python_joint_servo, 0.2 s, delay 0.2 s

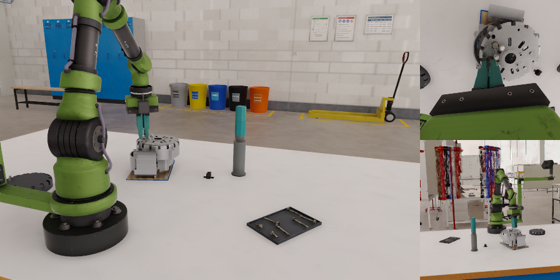R joints -11 13 0 113 -13 56 136, 375 77 132, 9 4 -100, 62 -78 2, 8. Camera -504 -452 383, 91 31 -26, 33 -94 1
arm.servo_j([-0.186, 0.231, 0.003, 1.979, -0.227, 0.982, 2.377])
arm.gripper.move(0.008)

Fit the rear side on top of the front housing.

arm.servo_j([-0.151, 0.222, 0.007, 1.922, -0.251, 1.079, 2.205])
arm.gripper.move(0.000)
